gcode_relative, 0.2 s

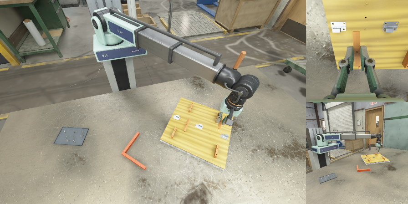R 769 439 89, 0 0 -100, -64 -77 0, 13. Base. Camera 1029 27 670, -61 16 -77, 26 96 -1

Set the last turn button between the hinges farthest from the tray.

G91 G1 X12.5 Y-24.4 Z-17.5 A0.0 B0.0 C-0.8 S7.8
